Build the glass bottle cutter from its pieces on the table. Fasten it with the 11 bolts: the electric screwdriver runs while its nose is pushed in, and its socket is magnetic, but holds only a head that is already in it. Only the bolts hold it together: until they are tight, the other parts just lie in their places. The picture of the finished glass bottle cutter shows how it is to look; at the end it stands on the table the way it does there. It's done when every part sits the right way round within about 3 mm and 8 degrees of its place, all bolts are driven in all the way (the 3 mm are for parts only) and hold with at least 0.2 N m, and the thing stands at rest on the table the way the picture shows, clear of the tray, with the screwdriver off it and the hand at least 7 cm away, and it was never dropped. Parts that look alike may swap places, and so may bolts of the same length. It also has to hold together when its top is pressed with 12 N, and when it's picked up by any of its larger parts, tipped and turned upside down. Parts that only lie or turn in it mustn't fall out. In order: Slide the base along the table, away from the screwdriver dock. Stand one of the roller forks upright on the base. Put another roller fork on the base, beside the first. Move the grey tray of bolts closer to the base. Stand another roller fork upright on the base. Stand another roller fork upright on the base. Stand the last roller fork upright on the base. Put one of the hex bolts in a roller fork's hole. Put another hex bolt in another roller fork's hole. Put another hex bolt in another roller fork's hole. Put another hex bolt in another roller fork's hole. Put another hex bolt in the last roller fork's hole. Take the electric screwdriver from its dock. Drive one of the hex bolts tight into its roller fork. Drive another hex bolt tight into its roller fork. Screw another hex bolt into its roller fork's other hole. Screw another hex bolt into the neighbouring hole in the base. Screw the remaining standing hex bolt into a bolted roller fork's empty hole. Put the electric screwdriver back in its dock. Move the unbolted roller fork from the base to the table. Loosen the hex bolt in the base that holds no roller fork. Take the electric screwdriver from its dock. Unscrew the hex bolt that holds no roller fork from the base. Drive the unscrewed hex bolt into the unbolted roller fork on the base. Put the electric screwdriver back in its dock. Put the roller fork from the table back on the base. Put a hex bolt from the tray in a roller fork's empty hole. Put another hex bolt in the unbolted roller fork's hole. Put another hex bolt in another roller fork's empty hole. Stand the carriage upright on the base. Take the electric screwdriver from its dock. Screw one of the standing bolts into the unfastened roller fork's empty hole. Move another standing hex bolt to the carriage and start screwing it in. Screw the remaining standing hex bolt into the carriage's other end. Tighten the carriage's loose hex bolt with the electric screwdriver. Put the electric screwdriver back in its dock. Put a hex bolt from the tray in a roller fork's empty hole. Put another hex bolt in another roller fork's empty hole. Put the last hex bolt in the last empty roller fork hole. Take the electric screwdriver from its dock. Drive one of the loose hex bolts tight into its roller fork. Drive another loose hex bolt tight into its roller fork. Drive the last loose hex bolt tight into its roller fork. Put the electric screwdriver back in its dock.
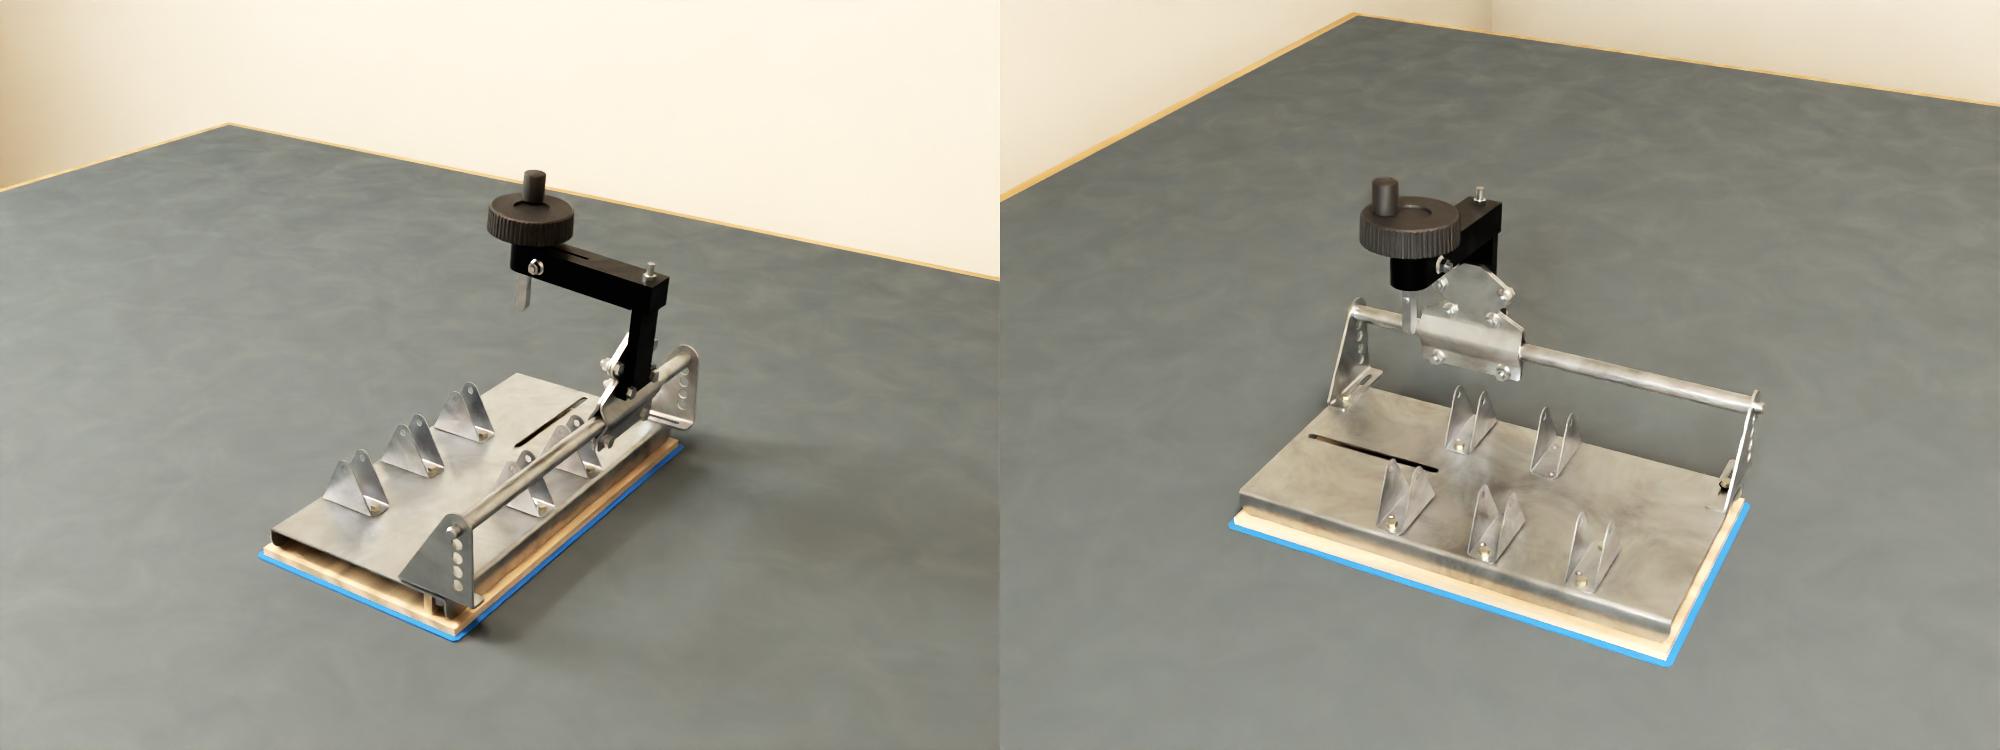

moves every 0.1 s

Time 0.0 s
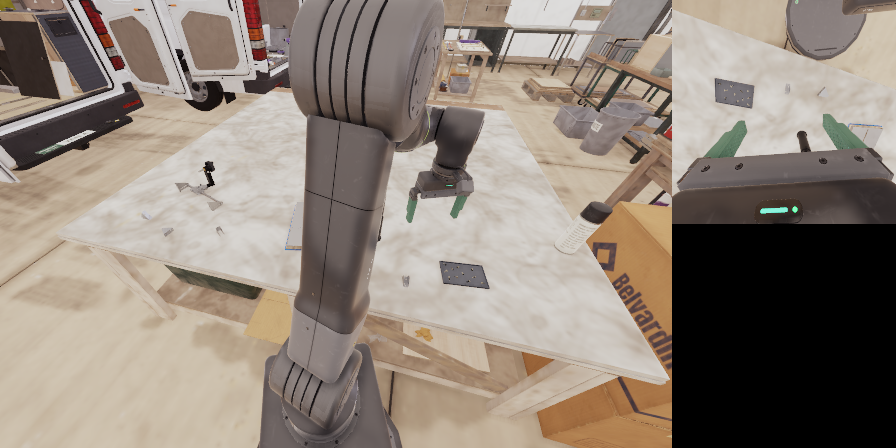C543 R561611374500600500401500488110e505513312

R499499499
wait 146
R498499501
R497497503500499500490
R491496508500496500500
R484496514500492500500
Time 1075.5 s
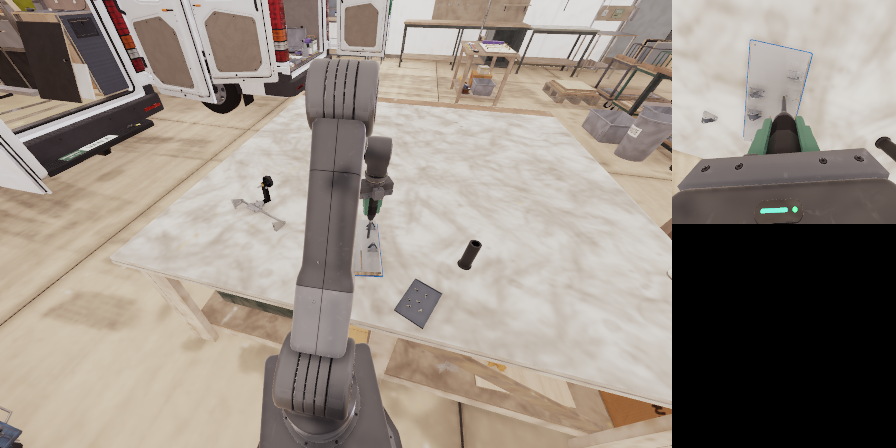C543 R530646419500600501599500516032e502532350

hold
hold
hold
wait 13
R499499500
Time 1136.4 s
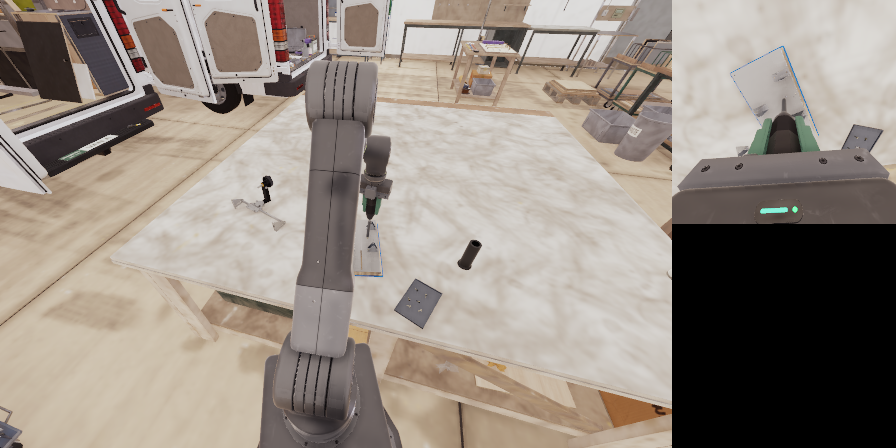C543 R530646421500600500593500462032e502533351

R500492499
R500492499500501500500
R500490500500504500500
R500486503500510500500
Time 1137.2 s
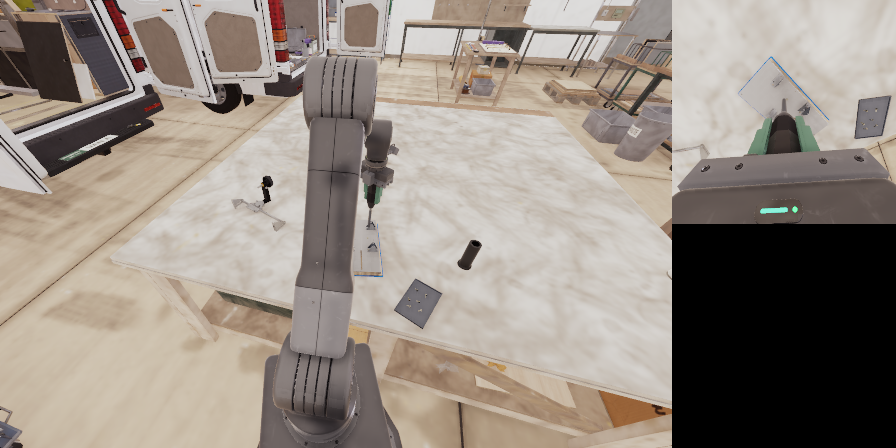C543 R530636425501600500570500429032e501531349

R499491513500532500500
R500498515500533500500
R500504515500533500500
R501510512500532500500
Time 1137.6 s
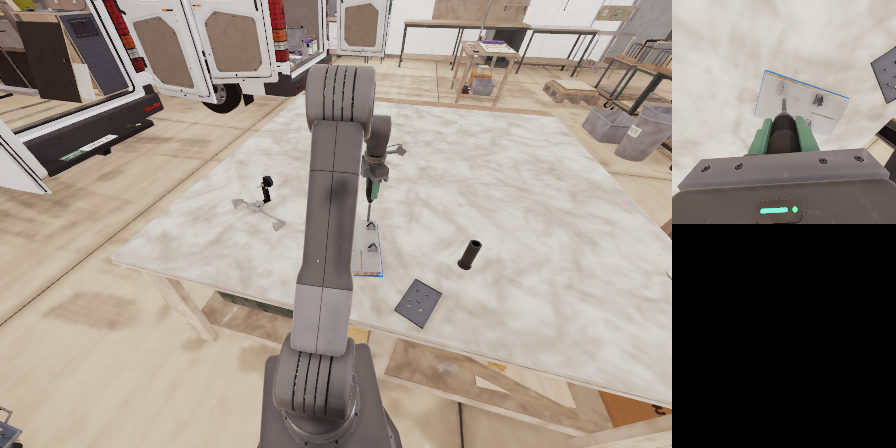C543 R530636431501600500529500404032e501535353

R501513510500529499500
R501514507500524499500
R499511504500518500500
R499507501501510500500
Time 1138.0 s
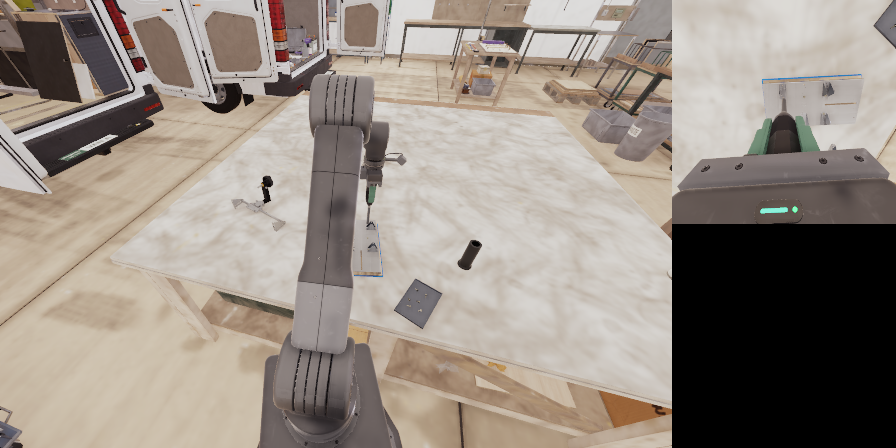C543 R531642434501600499497499400032e502539358

R500504500501505500500
hold
hold
hold
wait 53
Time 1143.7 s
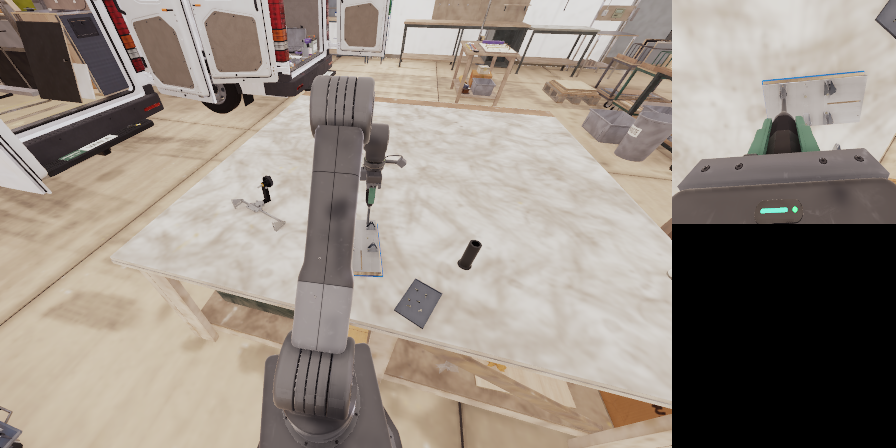C543 R531644434501600500495500400032e502539359

R499498499500504500500
R499496498500513500500
R498496497500526500500
R498497493500541500500
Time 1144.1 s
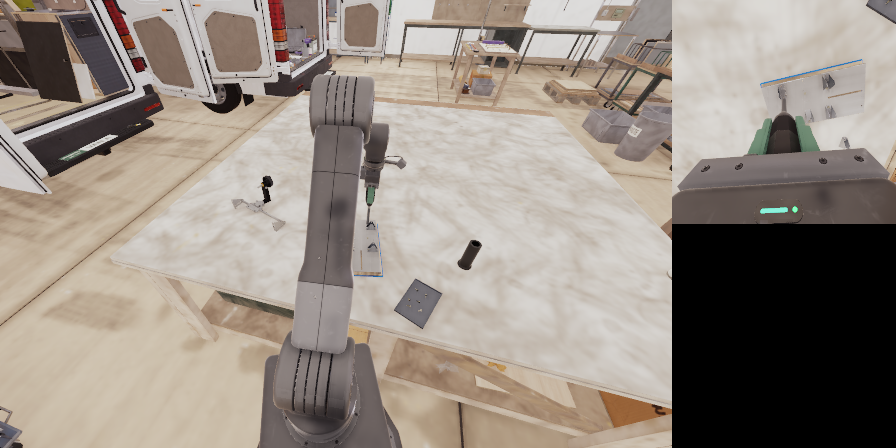C543 R531643434501600500481500402032e502539358

R499498491500550500500
R499498491500553500500
R499498491499554500500
R498499491499554500500
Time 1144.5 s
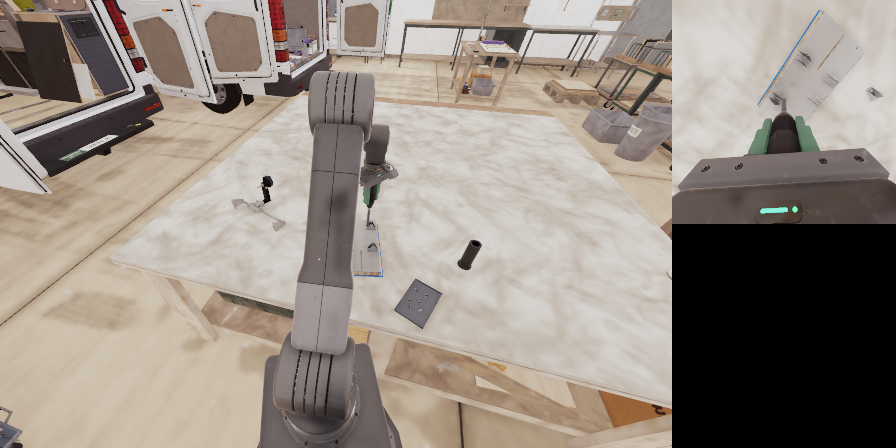C543 R530643431501600499415500447032e502537356

R498499491500554500500
R498498491500554500500
R499497491500554500500
R499497491500554500500
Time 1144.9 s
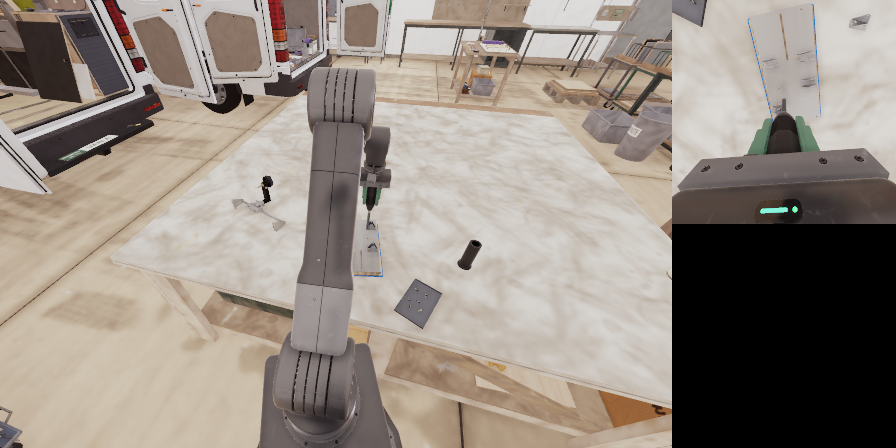C543 R530643427500600499403500524032e502536354

R498497491500554500500
R498498490500554500500
R499499491500554500500
R499498491500554500500
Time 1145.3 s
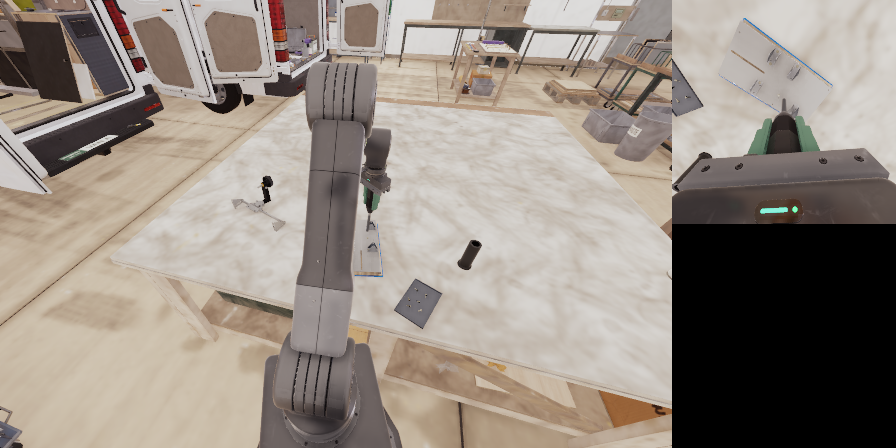C543 R529643424499600500450500586032e502533352

R499498491500554500500
R499498491500554500500
R500500493500554500500
R500501496500554500500
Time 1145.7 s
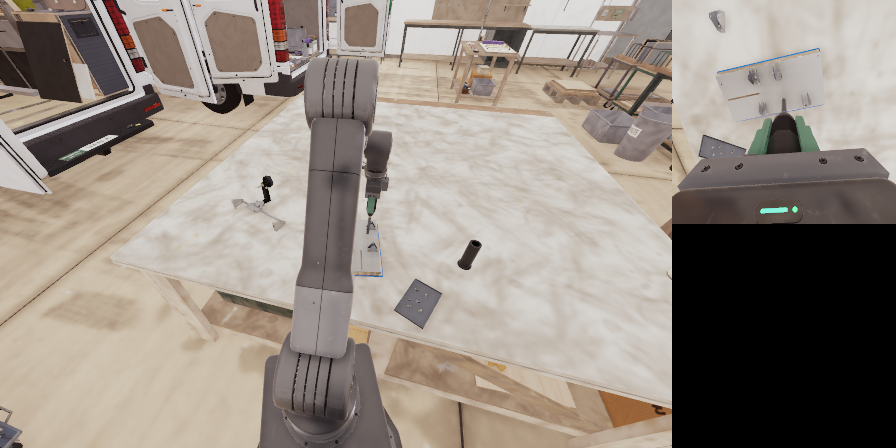C543 R529643421499600501527500596032e502532349

R500503498500554500500
R499503499500553499500
R500503499500553499500
R500503499500554500500
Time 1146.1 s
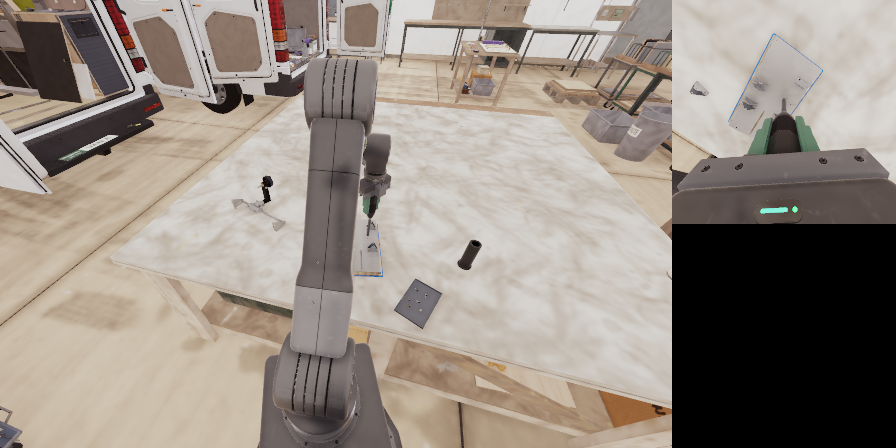C543 R529645420500600501587499549032e501532350

R500502499500544500500
R500500499500523500500
R500499499500507500500
hold
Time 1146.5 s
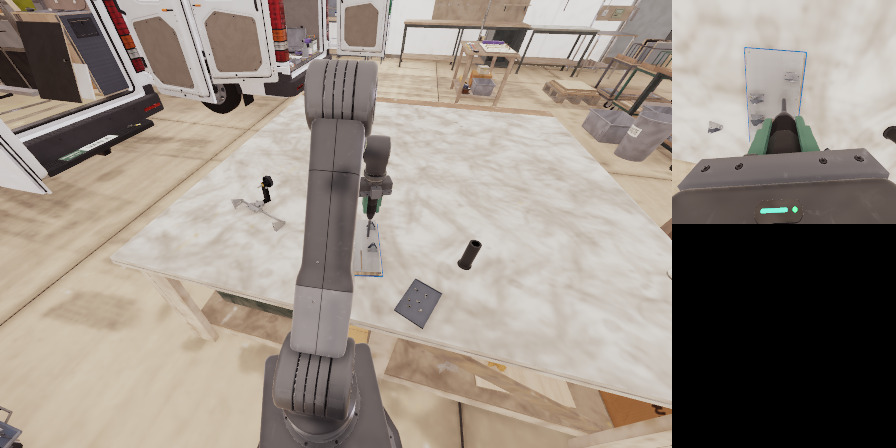C543 R530646420500600501599499510032e502533350

hold
R499498499
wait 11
R499499499
R499500500
R499501500
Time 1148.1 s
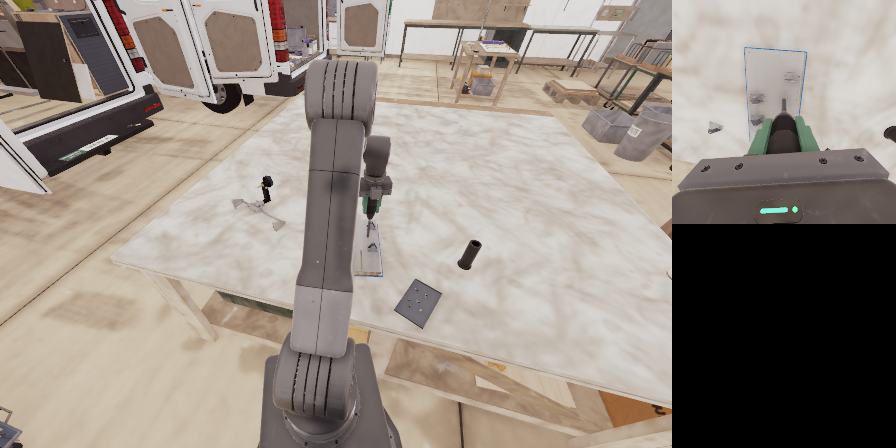C543 R529647421500600501599500510032e501533351

R499501500
R499501499500495500500
R499500499500489500500
R499499500500485500500
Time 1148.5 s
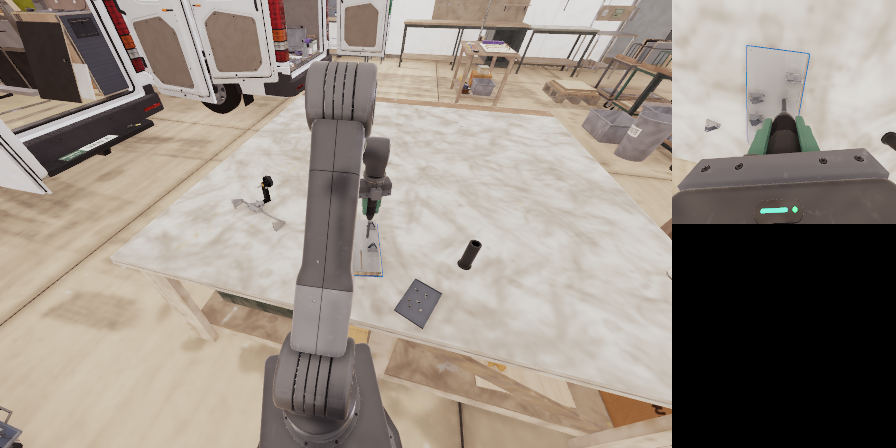C543 R529648421500600501598500518032e502533351

R499498500501482500500
R499498499501480500500
R499498498500480500500
R499499498500480500500
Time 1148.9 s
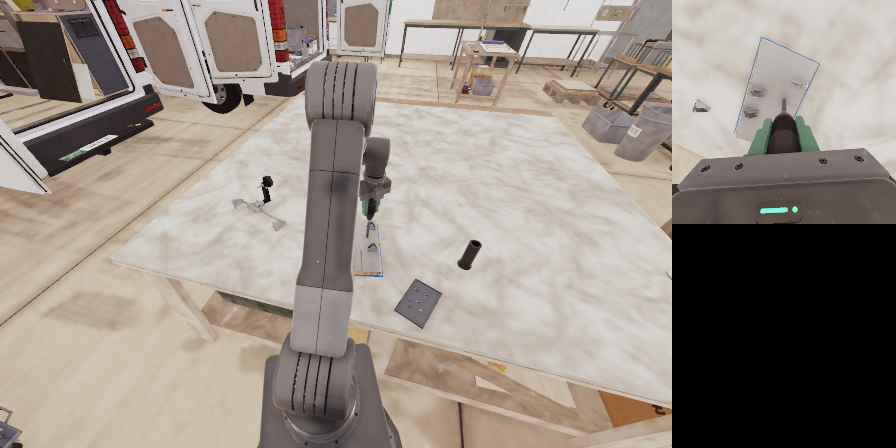C543 R529648421500600501590500544032e501533351

R500499498500479500500
R501499498500479500500
R501498499500479500500
R499498500500479500500
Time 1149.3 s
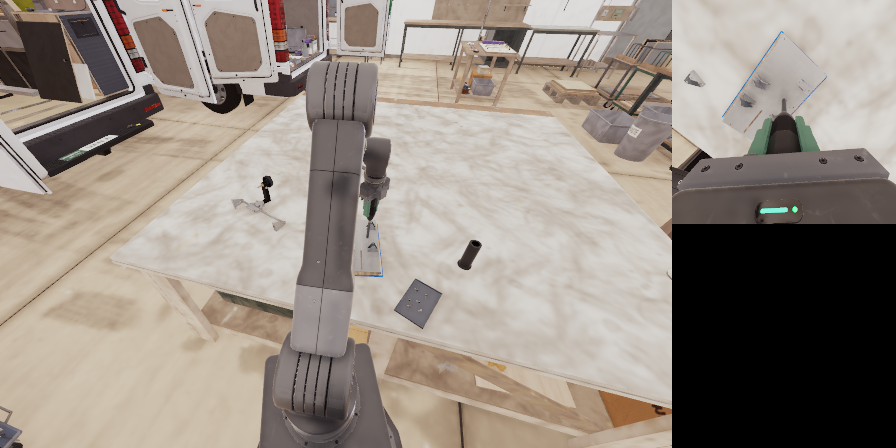C543 R529648421499600501572500570032e502533352

R498498500500479500500
R498499500500479500500
R499499499500479500500
R499499498500479500500
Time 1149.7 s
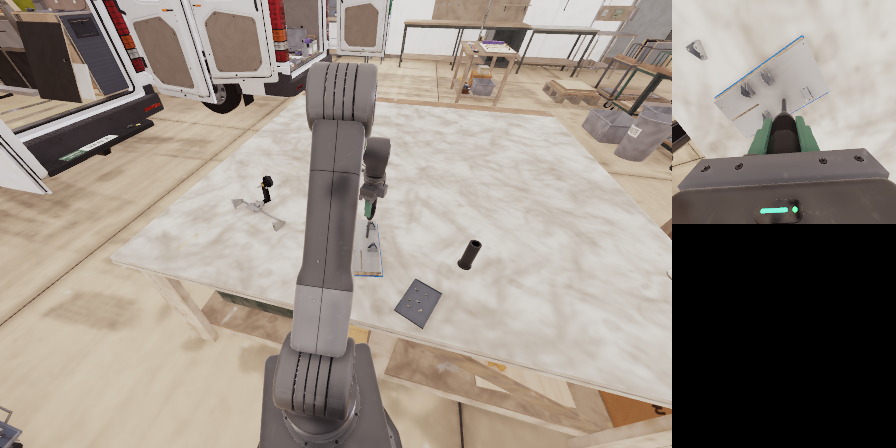C543 R529648421499600500546500589032e502534352

R499499498500479500500
R500499498500479500500
R501499499500479500500
R501500499500479500500
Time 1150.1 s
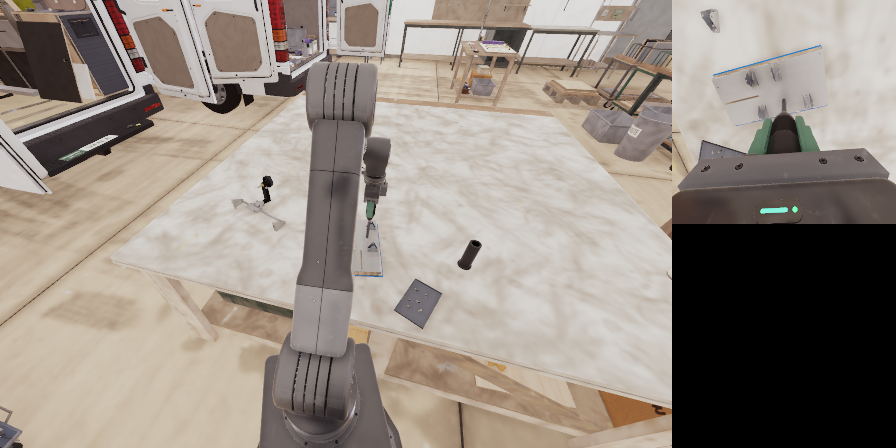C543 R529648421499600500520500598032e502534352

R499500499500478500500
R499501499500478500500
R499501499500481500500
R500501498500488500500
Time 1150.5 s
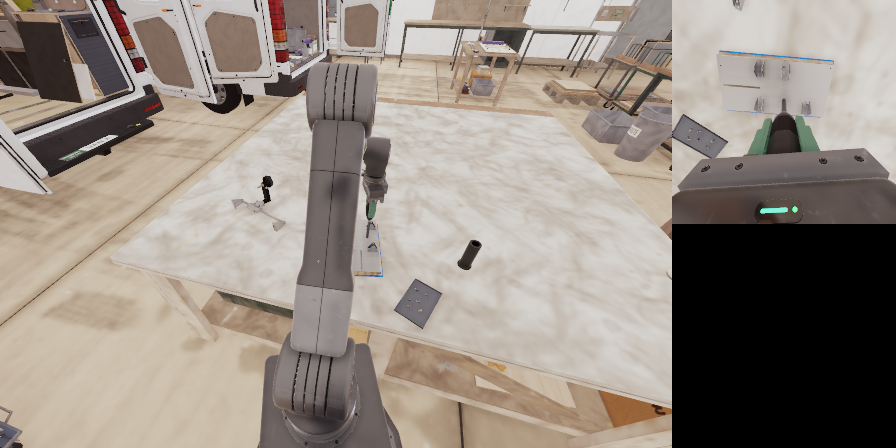C543 R529648421499600499485500599032e502534352

hold
hold
R500501499
hold
